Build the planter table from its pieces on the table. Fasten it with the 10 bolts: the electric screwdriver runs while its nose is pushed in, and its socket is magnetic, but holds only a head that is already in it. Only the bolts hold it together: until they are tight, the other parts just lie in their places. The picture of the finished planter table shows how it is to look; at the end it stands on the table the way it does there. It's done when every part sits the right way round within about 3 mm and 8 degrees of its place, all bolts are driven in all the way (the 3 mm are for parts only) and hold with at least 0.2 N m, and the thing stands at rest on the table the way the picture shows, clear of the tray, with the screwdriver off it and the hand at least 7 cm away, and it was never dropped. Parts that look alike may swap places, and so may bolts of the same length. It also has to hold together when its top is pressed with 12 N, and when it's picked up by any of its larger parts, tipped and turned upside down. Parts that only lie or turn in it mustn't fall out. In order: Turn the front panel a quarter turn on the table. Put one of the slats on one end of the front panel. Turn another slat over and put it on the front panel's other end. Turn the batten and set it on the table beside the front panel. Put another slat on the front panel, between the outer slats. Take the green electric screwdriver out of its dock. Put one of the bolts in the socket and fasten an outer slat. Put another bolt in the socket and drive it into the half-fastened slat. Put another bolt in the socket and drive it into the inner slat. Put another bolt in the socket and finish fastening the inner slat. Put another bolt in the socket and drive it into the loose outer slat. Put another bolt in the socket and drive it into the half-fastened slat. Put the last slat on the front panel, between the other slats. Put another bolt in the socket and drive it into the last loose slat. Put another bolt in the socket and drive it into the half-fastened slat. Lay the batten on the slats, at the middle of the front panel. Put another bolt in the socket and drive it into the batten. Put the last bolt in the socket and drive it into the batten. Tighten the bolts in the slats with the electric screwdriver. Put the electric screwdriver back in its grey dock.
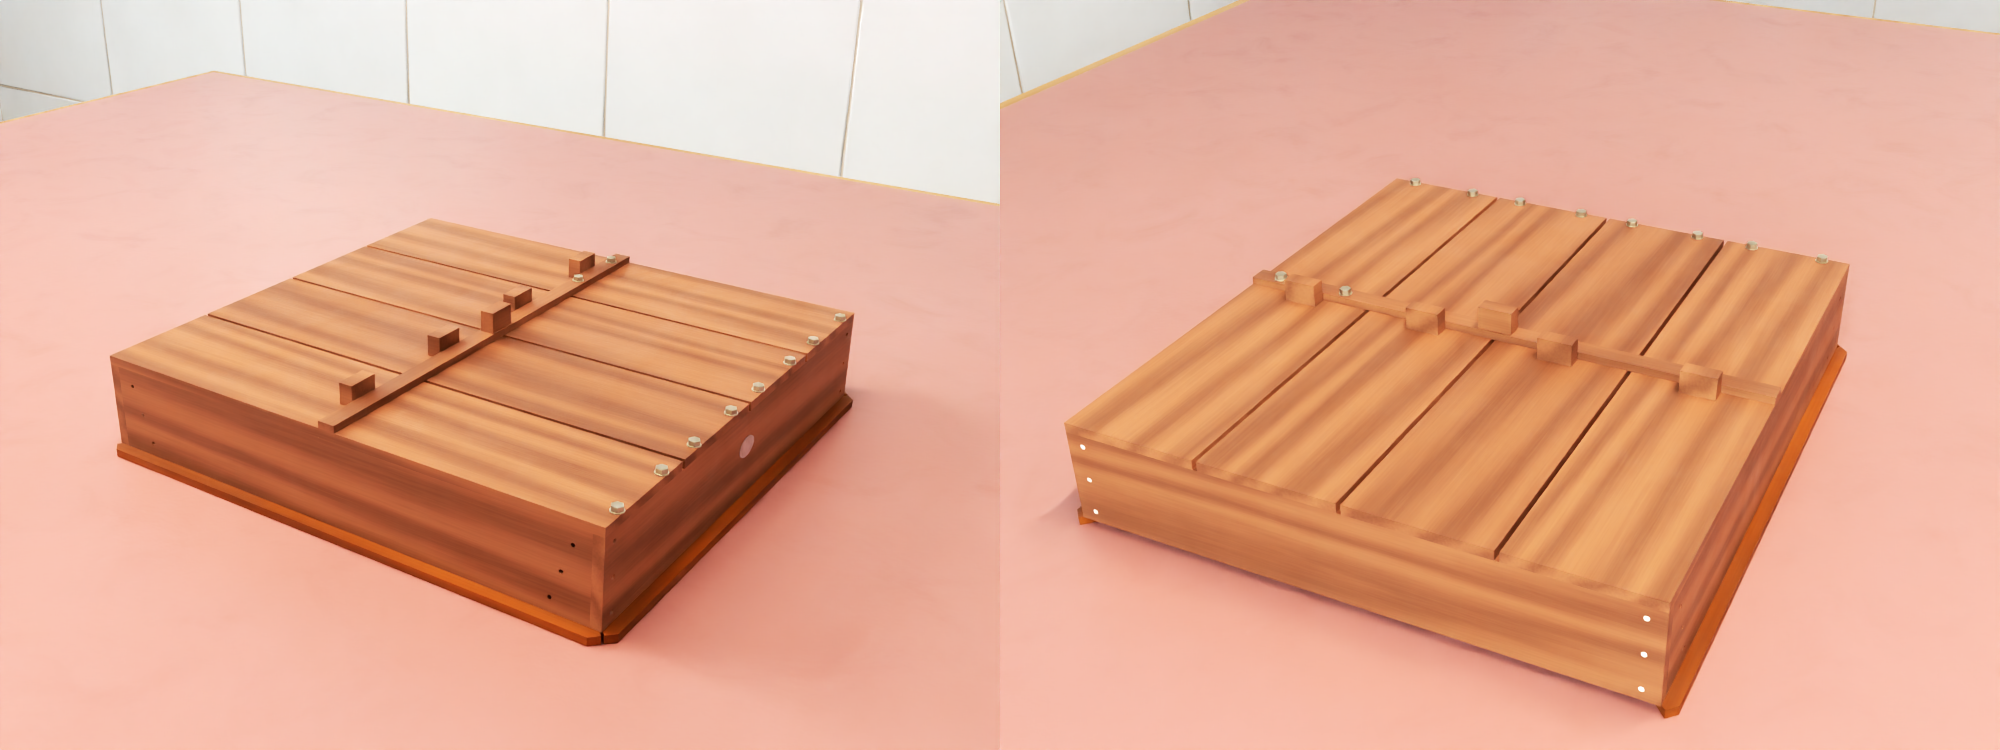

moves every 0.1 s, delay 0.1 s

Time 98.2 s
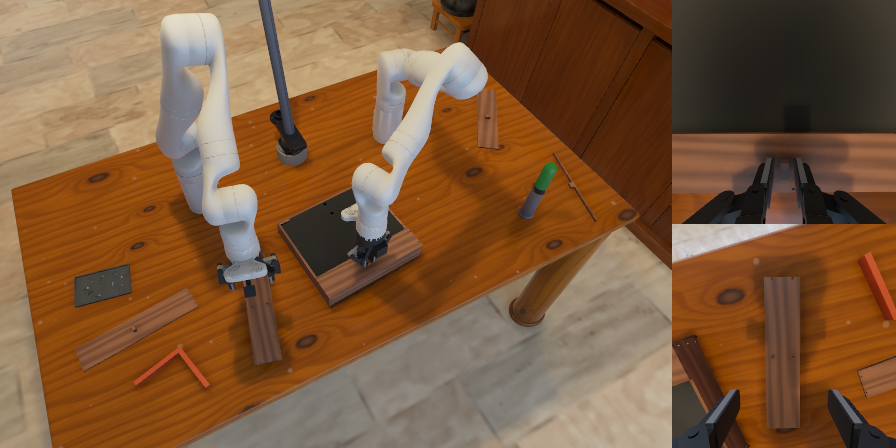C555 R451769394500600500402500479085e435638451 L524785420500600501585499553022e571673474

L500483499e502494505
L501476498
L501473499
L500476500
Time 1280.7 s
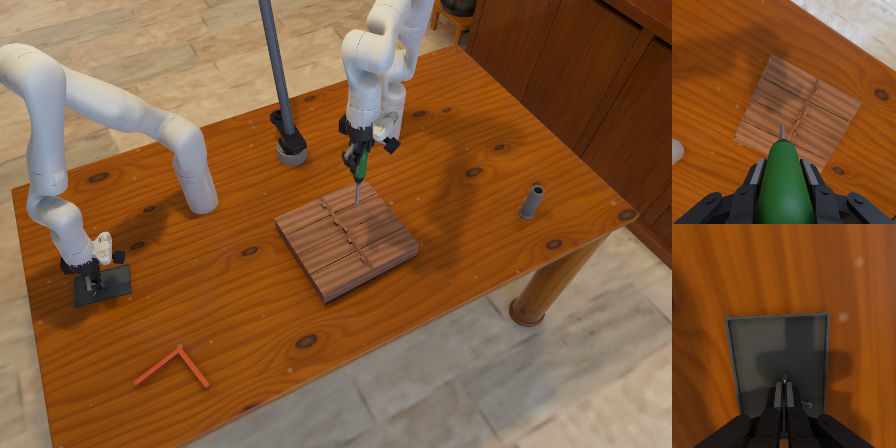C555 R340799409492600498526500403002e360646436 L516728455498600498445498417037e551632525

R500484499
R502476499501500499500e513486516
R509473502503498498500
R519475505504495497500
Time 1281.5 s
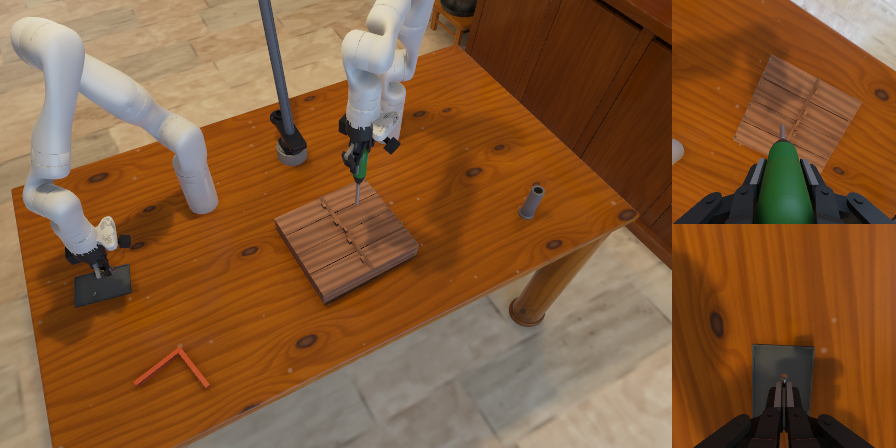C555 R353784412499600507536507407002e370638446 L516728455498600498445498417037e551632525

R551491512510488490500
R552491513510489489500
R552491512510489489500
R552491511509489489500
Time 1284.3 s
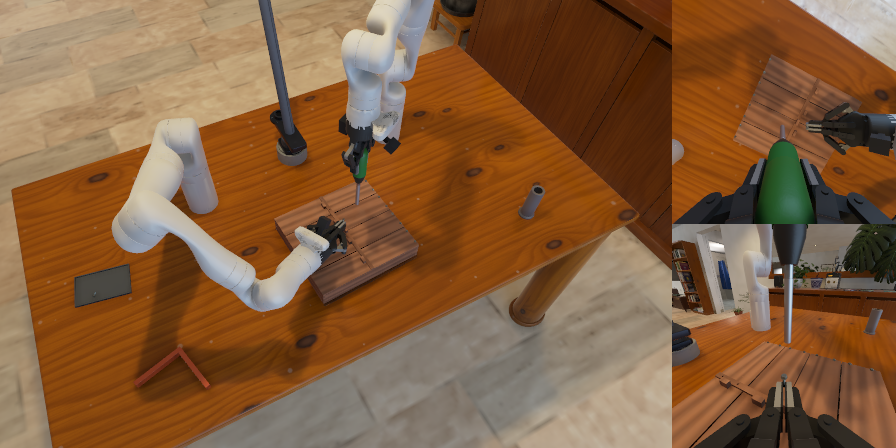C555 R508773440552529581584500446002e411695385 L516728455498600498445498417037e551632525

R518500521
R512500518
R507500512
R503501504
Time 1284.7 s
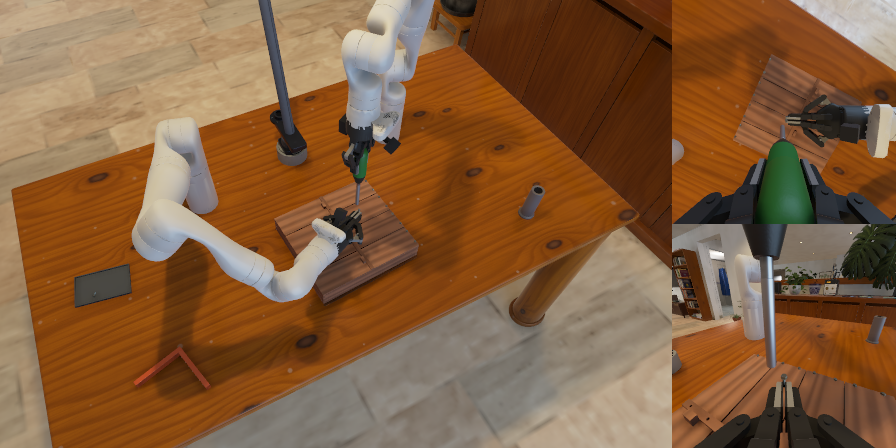C555 R517773449552526581584500446002e417699385 L516728455498600498445498417037e551632525

R501500501
hold
hold
hold
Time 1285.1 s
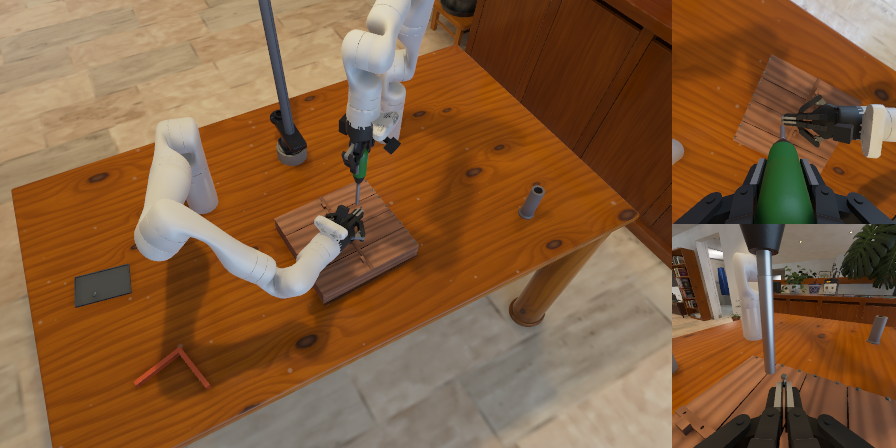C555 R518773450553526581584500445002e418699385 L516728455498600498445498417037e551632525

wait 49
L501499499
L503500498
L506501497
L507501496
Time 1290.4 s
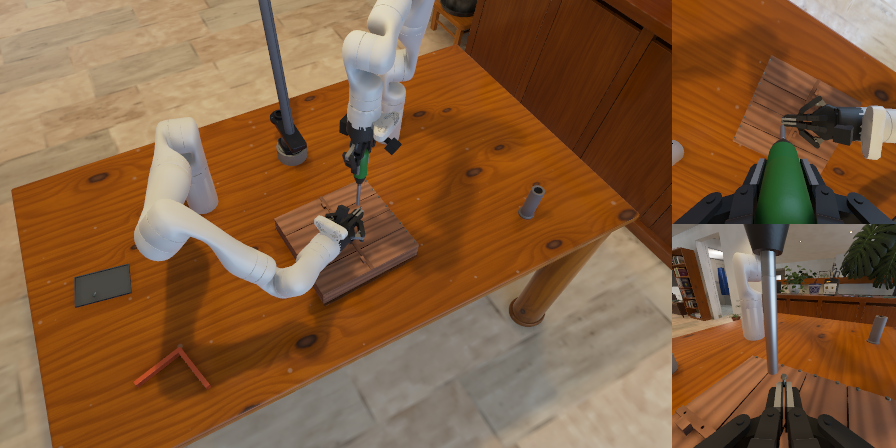C555 R518773450553526581584500445002e418699385 L517728454498600498445498417037e552632525

L506501496
L503501498
L501502499
L500502500
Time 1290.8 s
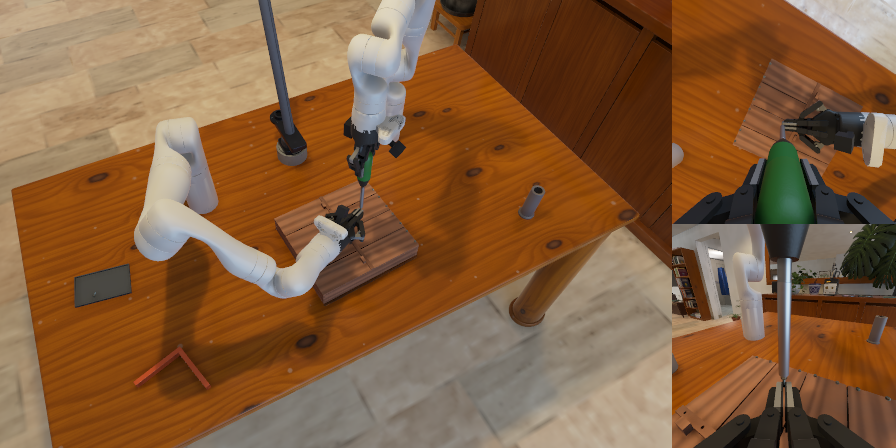C555 R518773450553526581584500445002e418699385 L519729453498600498445498417037e552632524

L500501501500505500500
L500500501500519500500e513503495
L500499501500530500500e524506489
L500499500500534500500e529509485
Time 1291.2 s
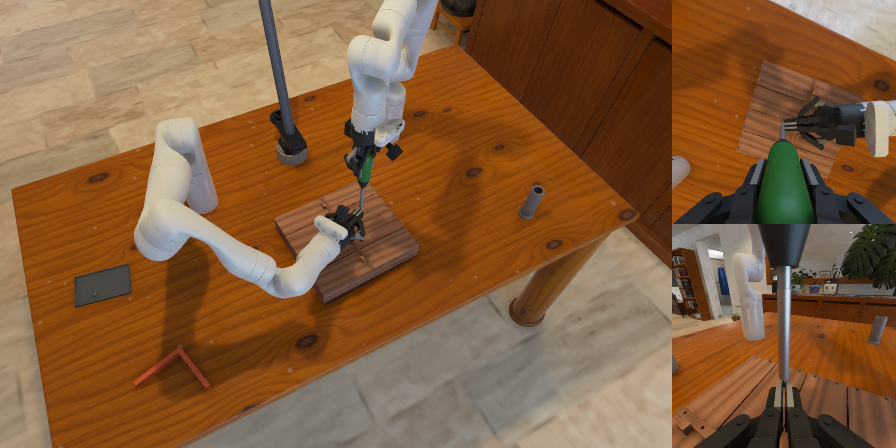C555 R518773450553526581584500445002e418699385 L519730453498600499430498428037e554632524

L501499500501536500500e531511483
L501499500501537501500e534515479
L502499501501533501500e533516480
L501499500500519500500
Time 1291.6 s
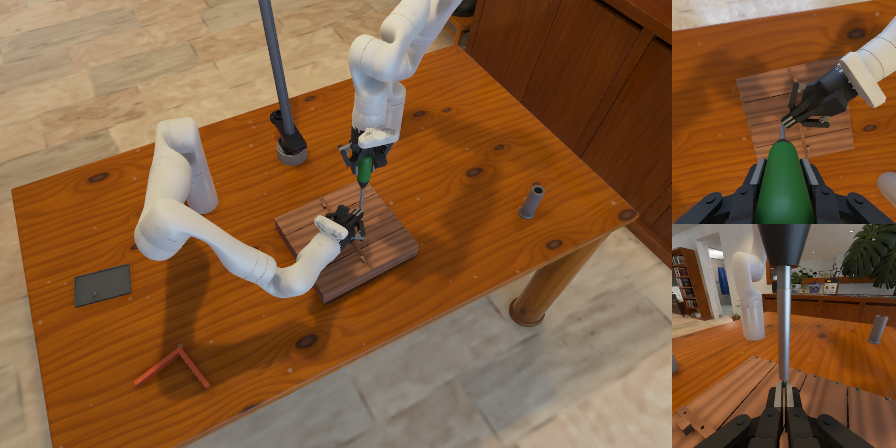C555 R518773450553526581584500446002e418699385 L520730454498600500403498475037e567637516

L500500500501501500500
R499500500 L499500500501481500500e483492509
L499500500500467499500e469484519
L499499500500463499500e464484521
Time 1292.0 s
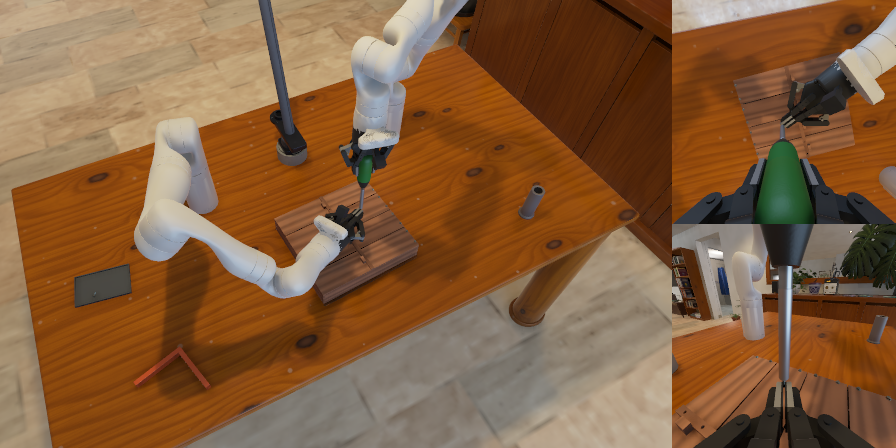C555 R518773450553526581584500445002e418699385 L520730453497600500406497467037e570638515

L499499500500464500500e468488518
L499499500500465499500e471491515
L499499500500469499500e475494511
L500499500500481500500
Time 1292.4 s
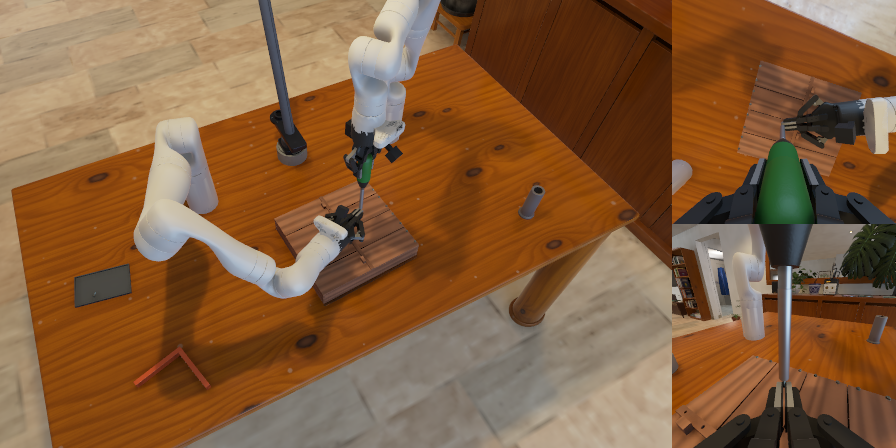C555 R518773450553526581584500445002e418699385 L519730453498600499436498423037e556633523

L500500500
hold
hold
hold
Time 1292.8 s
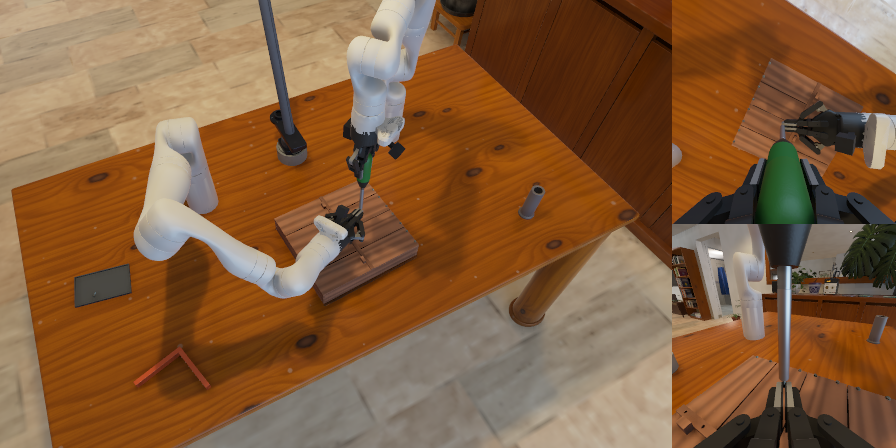C555 R518773450553526581584500445002e418699385 L519730453498600498445498416037e552632524

L500500500500500500500
hold
hold
hold
hold
hold
hold
hold
hold
hold
hold
hold
hold
hold
hold
hold
hold
hold
L500501500
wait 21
L500500500
L500499500500501500500
L500499501500512500500e508501497
L500499501500526500500e518504493
L501500501500533500500e525507488
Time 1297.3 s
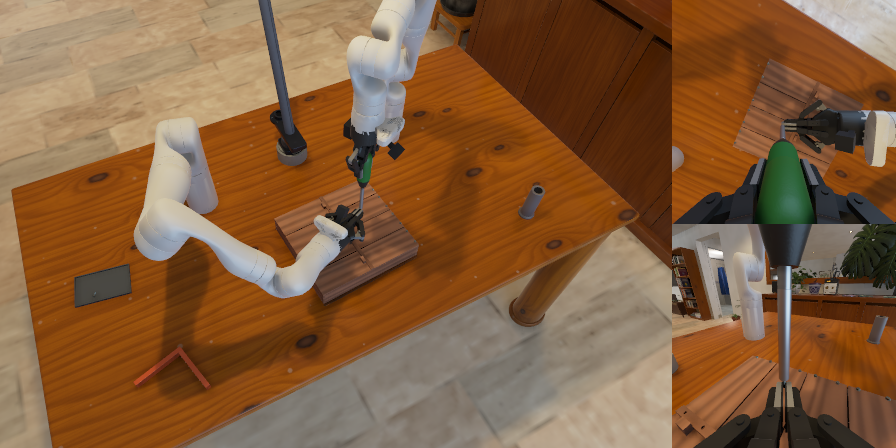C555 R518773450553526581584500445002e418699385 L519730453498600498439498421037e554632524

L501500500501535500500e530510484
L501499500501536500500e533514480
L501499500501537500500e535517477
L502500500500526501500e526514482
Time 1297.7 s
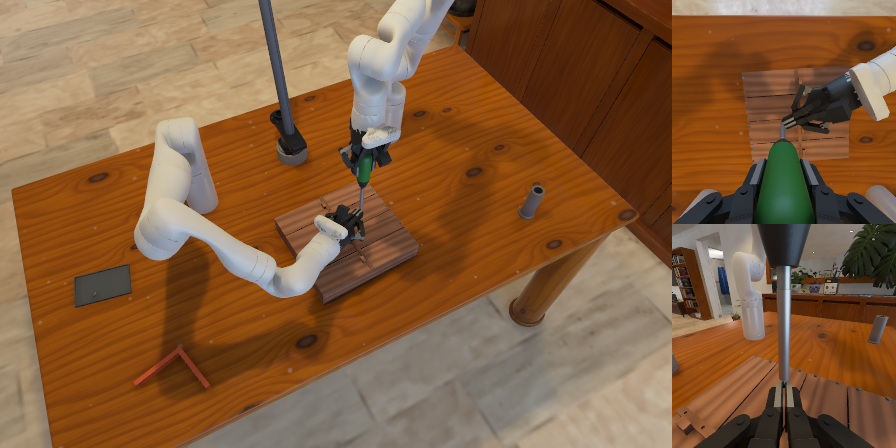C555 R518773450553526581584500446002e418699385 L519730454498600499407498462037e566636517

hold
L500500500501490500500e491496504
L498500501501473499500e472486515
L498500501500465499500e464483521
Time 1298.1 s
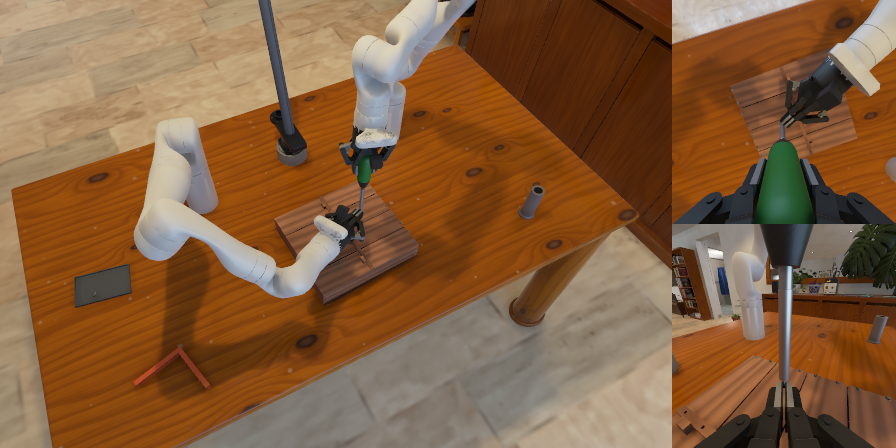C555 R518773450553526581584500445002e418699385 L520730453497600500402497478037e571639514

L499499500500463499500e466486519
L499499500500464499500e469490515
L500500500500465499500e473493512
L500500500500475500500
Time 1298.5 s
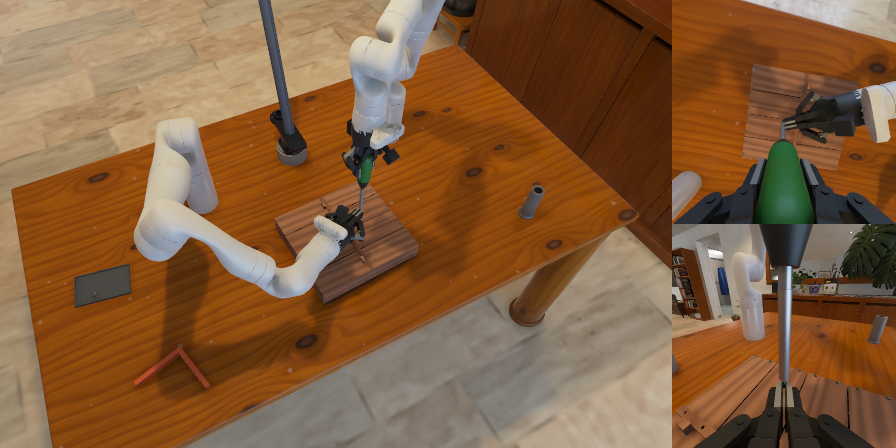C555 R518773450553526581584500445002e418699385 L519730453498600499427498431037e557633522

L500500500500489500500e491498503
hold
hold
hold
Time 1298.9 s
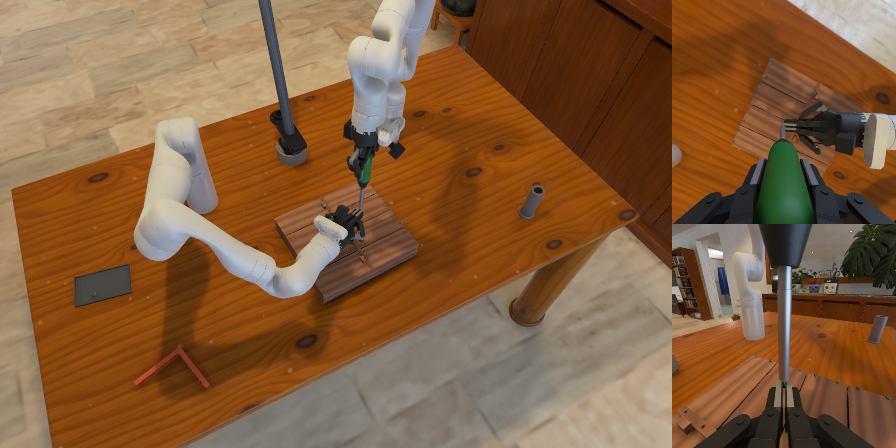C555 R518773450553526581584500445002e418699385 L519730453498600498445498416037e552632524

hold
hold
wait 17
R500500500500500500514
R500500500500500500503
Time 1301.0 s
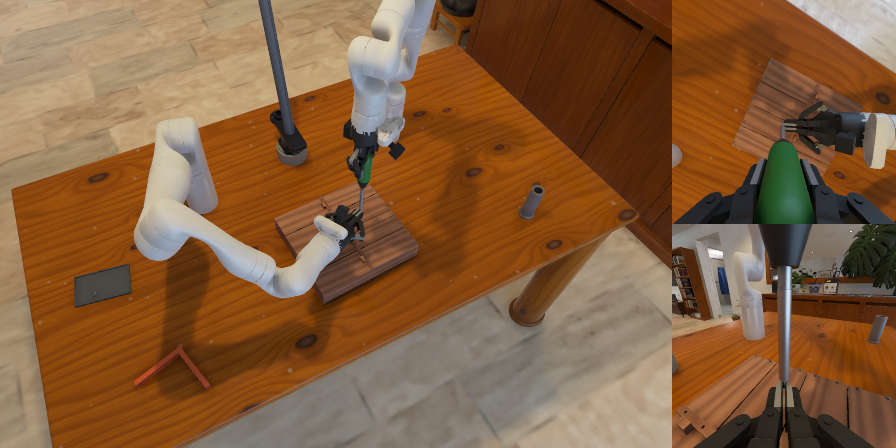C555 R518773450553526581584500445002e418699385 L519730453498600498445498417037e552632524

hold
hold
hold
L500495500
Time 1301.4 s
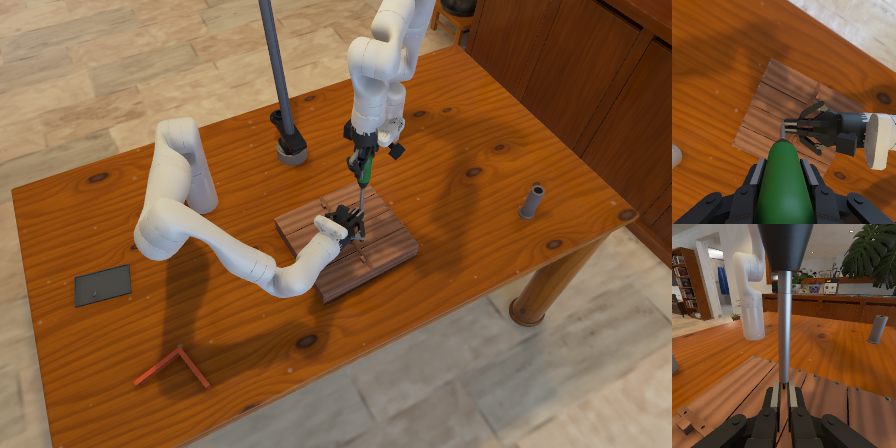C555 R518773450553526581584500445008e418699385 L519731453498600498445498417037e552632524

L500491500
L500488500
L500488500
L500491500
